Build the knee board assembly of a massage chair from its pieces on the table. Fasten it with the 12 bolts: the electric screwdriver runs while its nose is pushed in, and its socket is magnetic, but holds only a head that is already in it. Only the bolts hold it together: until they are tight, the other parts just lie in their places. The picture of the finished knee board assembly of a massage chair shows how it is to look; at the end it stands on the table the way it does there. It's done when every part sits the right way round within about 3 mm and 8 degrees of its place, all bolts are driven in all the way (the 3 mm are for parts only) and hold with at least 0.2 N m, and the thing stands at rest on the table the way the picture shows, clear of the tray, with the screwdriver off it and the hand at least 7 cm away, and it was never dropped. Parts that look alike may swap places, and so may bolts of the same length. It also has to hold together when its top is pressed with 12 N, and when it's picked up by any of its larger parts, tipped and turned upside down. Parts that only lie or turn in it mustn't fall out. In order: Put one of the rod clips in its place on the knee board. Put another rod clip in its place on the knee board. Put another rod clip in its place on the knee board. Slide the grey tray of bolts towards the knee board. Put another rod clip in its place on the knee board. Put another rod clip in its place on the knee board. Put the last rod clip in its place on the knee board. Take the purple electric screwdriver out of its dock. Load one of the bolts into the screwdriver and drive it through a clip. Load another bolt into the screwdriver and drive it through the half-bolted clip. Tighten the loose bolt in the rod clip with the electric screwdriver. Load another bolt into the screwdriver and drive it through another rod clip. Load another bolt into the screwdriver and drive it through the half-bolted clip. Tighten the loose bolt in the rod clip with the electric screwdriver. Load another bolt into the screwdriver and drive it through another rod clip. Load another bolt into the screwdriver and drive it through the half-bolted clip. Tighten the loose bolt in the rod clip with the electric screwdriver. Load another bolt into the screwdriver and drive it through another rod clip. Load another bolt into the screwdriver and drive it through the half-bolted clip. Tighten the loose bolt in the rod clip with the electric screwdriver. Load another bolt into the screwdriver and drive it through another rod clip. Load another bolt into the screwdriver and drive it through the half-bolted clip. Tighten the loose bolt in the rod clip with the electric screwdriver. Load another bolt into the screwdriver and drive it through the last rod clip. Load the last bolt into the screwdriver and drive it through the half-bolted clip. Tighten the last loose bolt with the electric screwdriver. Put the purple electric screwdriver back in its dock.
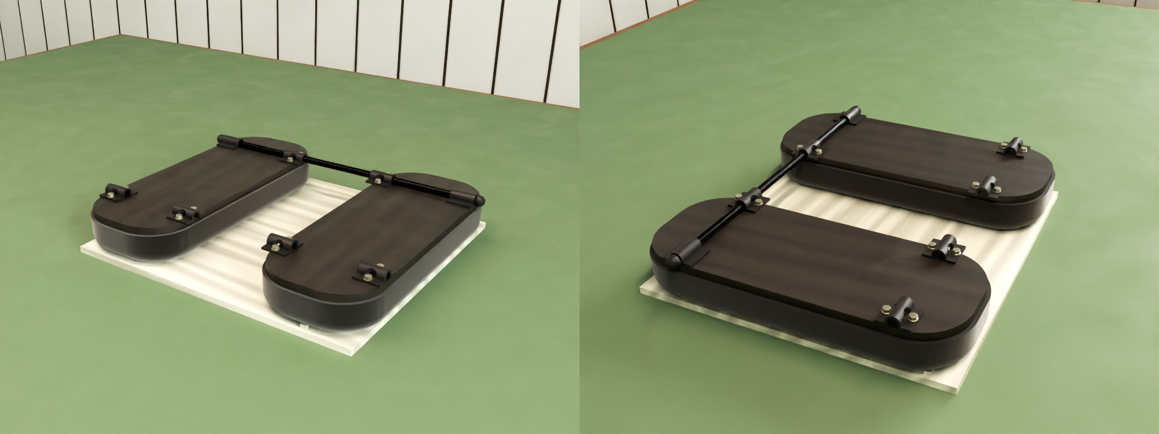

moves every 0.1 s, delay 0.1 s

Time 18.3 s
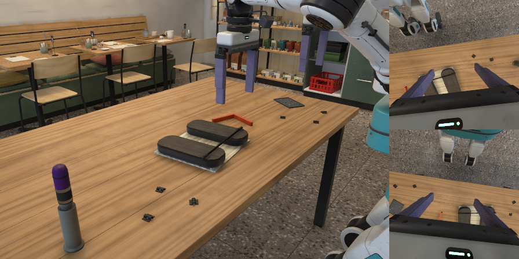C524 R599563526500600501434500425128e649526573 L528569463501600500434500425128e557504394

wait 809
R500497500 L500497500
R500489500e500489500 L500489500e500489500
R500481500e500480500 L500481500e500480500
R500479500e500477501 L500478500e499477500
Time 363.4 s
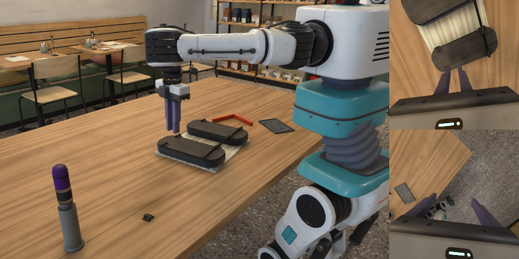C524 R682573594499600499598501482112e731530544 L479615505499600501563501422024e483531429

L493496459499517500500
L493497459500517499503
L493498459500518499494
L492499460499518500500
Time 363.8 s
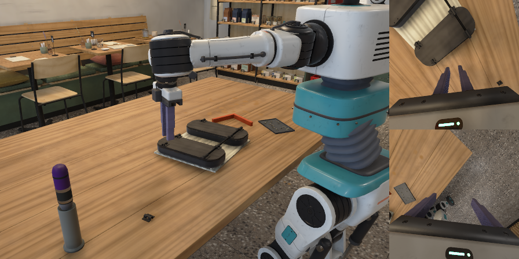C524 R682573594499600499598501482112e731530544 L476613487500600501540501408027e490533411

L492501460499518500500
L492501460499518500504e522507469
L493502460499518500500
L494503459499518500500
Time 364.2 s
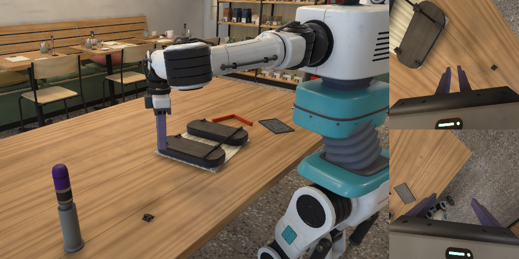C524 R682573594499600499598501482112e731531544 L473613470500600501514501401021e500535398

L493504459500517500500e526505474
L492506459500517500500
L492508460499518500500
L492509460499518500500
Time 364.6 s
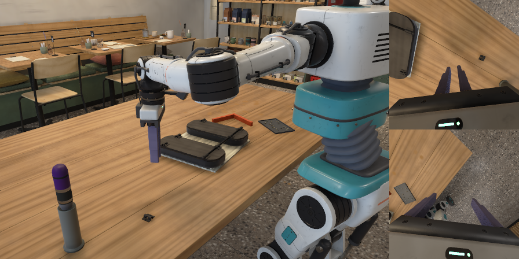C524 R682573594499600499598501482112e731531544 L470615452500600501488501401021e511537387

L494511461500518500500e522503485
L496513462500518500500
L497517465499517500500
L497520468499515500500
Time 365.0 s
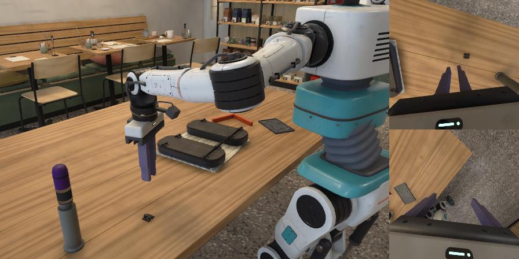C524 R682573594499600499598500482112e731531544 L468620435501600501461501408021e520537381

L496522475500511501500
L497524483500506500500e503504499
L498521490499503500500
L497515497
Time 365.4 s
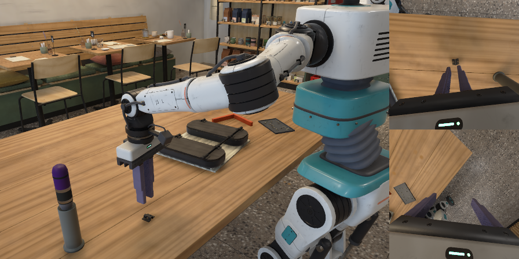C524 R682573594499600499598501482112e731529543 L466630425501600501449501414021e521538381

L498509500
L499503500
hold
hold
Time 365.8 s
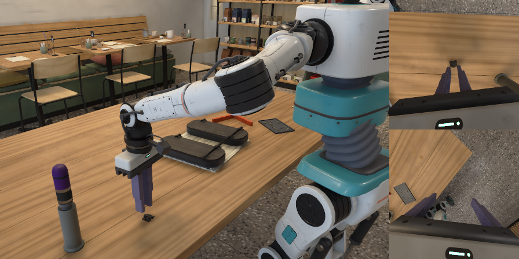C524 R682573594499600499598500482112e731530543 L466634425501600500448500414021e520538381

hold
hold
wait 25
L502505500
L505512499
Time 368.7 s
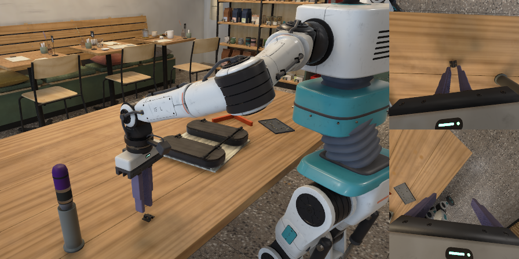C524 R682573594499600499598500482112e731530543 L466634425501600500448500414021e520538381

L505515498
L503514498
L501510499
hold
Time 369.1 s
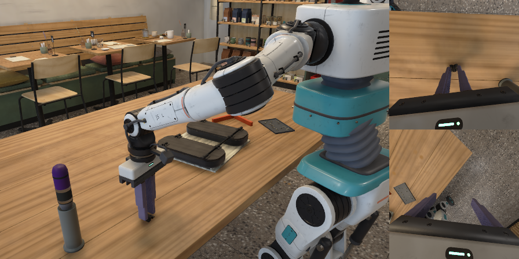C524 R682573594499600499598500482112e731530543 L468640424501600500448500414021e519538382

hold
L500500501501501500479
hold
L500500500500500500500
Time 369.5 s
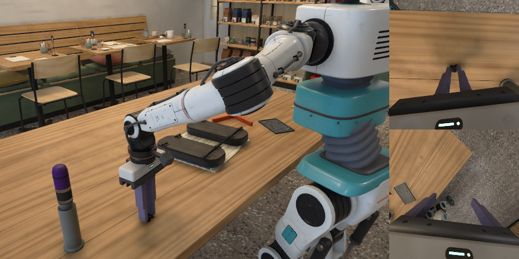C524 R682573594499600499598500482112e731530543 L468640424501600501448501415021e519538382

hold
hold
hold
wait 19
L500498500
